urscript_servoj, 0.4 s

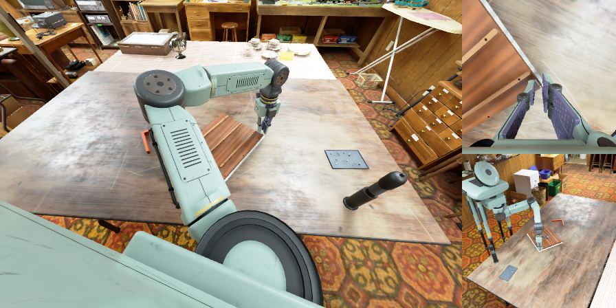R joints -54 107 97 97 74 82 -77, 751 53 810, 0 0 -100, 60 -80 0, 12. Torso joints 580. Base. Head 19 53. Camera 226 24 1300, 56 19 -80, 32 -95 0
servoj([-0.9434, 1.8662, 1.6895, 1.6901, 1.2918, 1.4236, -1.3462])
rq_move(229)
set_torso([0.580])
set_base([0.000, 0.000, 0.0000])
set_head([0.3258, 0.9320])

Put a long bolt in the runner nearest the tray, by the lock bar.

servoj([-0.9386, 1.9195, 1.7347, 1.7099, 1.2579, 1.3763, -1.8820])
